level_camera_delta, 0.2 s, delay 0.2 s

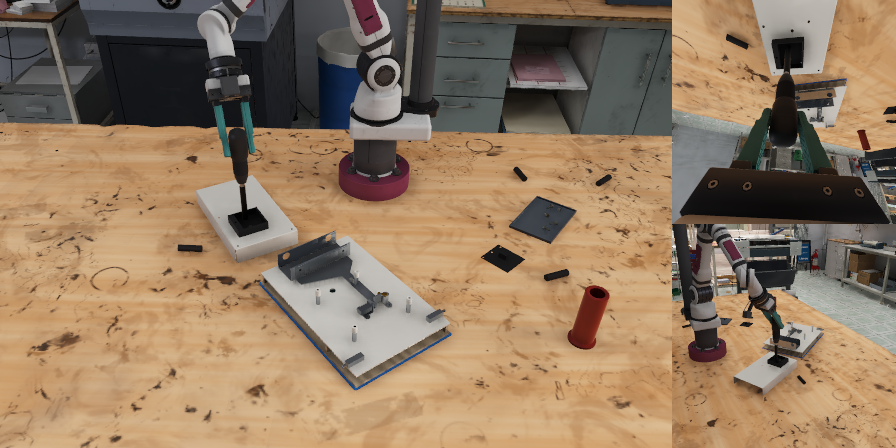R -187 602 1058, 17 82 -54, 95 1 31, 37. Camera 815, 0 60 80, 100 0 0

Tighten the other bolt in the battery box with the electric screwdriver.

R500503499500500500490
